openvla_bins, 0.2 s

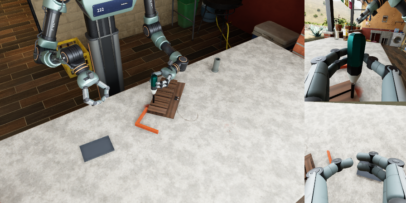R -214 5 994, 50 86 12, -72 49 -48, 6, tips 0 -13 129, 12 11 130, -12 11 130. L 14 -100 1232, -67 51 -54, -74 -49 46, 27, tips 0 23 145, 12 -21 147, -12 -22 146. Base. Camera 964, 0 -71 -70

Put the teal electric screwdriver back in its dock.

128 128 128 128 128 128 12 128 128 128 128 128 128 128 128 128 134 133 121 142 121 135 24 128 129 129 128 128 128 128 128 128 128 128 128
